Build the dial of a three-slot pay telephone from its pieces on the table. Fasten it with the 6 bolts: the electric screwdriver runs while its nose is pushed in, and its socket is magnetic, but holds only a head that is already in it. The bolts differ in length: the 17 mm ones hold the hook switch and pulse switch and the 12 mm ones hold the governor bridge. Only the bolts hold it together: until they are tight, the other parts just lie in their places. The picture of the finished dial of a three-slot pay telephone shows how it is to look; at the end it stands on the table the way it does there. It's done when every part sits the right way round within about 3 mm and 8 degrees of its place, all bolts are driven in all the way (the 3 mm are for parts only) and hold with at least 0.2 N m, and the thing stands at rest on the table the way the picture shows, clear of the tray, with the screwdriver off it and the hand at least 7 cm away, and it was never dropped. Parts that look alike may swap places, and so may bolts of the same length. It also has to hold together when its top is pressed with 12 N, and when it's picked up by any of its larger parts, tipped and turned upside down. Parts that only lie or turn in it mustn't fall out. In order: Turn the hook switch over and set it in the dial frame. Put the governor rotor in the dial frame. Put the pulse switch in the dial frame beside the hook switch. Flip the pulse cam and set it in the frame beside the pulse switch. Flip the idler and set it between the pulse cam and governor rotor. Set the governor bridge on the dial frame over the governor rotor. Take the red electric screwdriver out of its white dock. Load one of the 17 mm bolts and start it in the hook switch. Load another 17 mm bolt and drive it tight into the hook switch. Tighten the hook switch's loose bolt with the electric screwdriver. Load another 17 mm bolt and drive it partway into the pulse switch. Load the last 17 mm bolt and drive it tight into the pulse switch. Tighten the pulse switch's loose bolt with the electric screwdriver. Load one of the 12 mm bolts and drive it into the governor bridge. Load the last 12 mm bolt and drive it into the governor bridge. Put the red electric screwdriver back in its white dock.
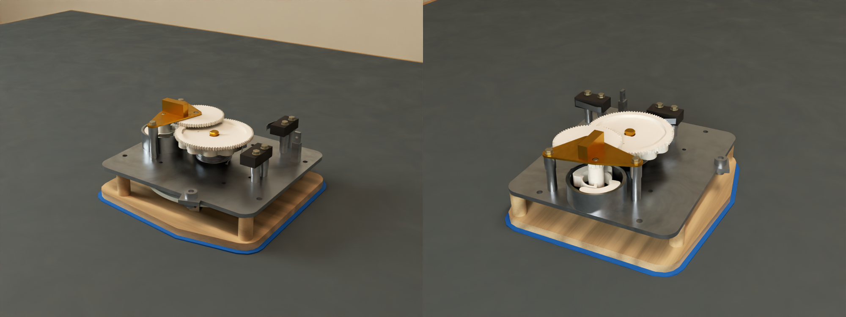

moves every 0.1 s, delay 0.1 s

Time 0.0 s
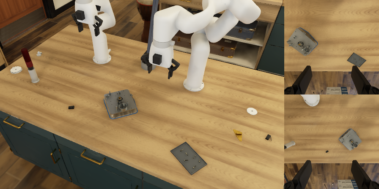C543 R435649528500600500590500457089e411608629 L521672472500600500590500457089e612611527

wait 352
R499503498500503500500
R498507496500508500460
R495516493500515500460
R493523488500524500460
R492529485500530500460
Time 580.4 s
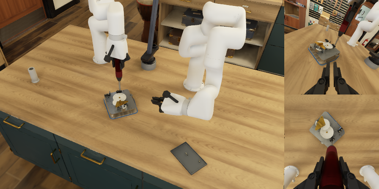C543 R470685509498600498410499543036e436603609 L517715474415521549541465584008e582613500

R499506501
hold
hold
hold
hold
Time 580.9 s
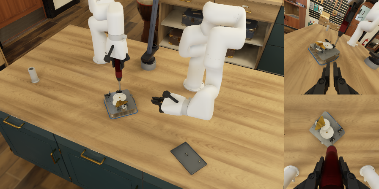C543 R470685509499600498410499543036e436603609 L517715474415521549541465584008e582613500

R500506501
hold
hold
hold
hold
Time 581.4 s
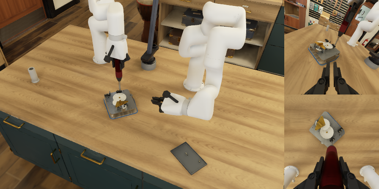C543 R470685509499600498410499543036e436603609 L517715474415521549541465584008e582613500

hold
hold
hold
hold
hold
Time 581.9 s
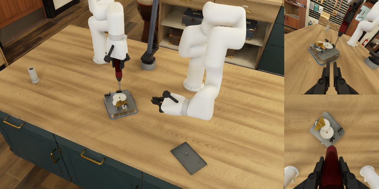C543 R470686509498600498410499543036e436603609 L517715474415521549541465584008e582613500

hold
hold
R500505501
R500503501
R500501501
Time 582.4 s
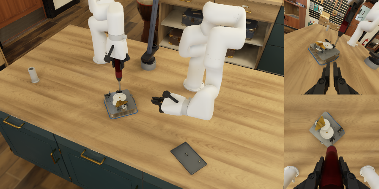C543 R470685509498600498410499543036e436603609 L517715474415521549541465584008e582613500

R499497501
R499494500
R499491500
R498488499
R495490498
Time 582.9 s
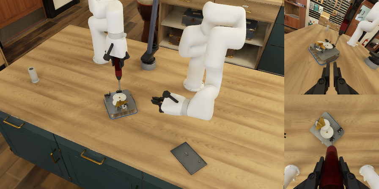C543 R469682509499600498410500543036e436603610 L517715474415521549541465584008e582613500

R493496498
R494497497
R495499498
R497501499
hold
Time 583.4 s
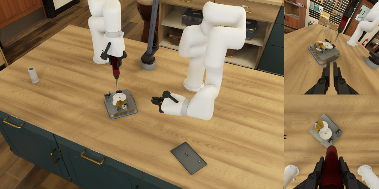C543 R466681508499600498410500543036e436603610 L517715474415521549541465584008e582613500

hold
R500499500
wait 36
R500499499
R500501499
R500501499
R501501500
